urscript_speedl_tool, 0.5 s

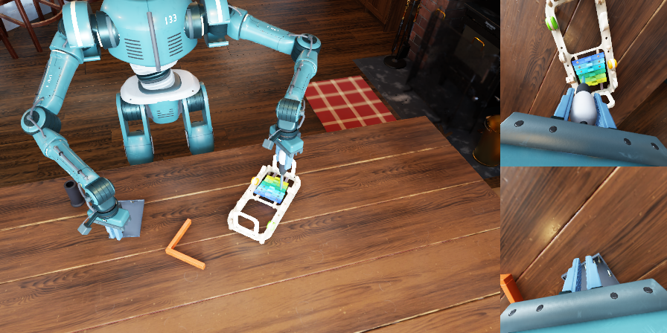R -391 1043 695, -1 100 0, -96 -1 29, 10. L 128 900 886, 1 100 1, -55 0 84, 34. Base. Camera 1074, 2 72 69, 100 -2 0

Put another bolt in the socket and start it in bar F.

speedl(in_tool([0.000, 0.000, 0.000, 0.00, 0.00, 0.00]), a=5) # right
rq_move(231) # right
speedl(in_tool([-0.001, -0.003, 0.009, 0.00, 0.00, 0.00]), a=5) # left
rq_move(255) # left
set_base([0.000, 0.000, 0.000])
